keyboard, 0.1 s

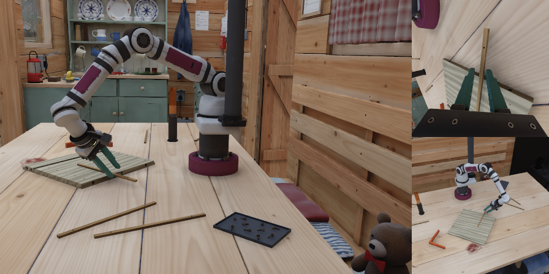R -271 351 1081, 36 78 52, -44 63 -64, 24. Camera 1149, 1 22 98, 100 -2 0

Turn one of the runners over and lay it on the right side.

> d1 r2 w1 k3 j2
